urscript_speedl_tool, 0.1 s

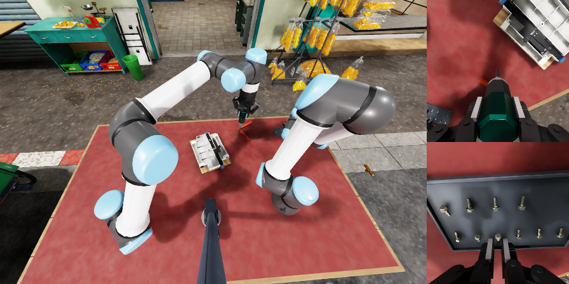R 557 822 647, 29 93 24, -63 0 77, 9. L 159 537 546, 0 100 -3, -90 1 44, 33. Camera 852, 0 83 56, 100 0 0

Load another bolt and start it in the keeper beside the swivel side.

speedl(in_tool([0.000, 0.000, 0.000, 0.00, 0.00, 0.00]), a=5) # right
rq_move(244) # right
speedl(in_tool([0.000, 0.000, 0.000, 0.00, 0.00, 0.00]), a=5) # left
rq_move(254) # left
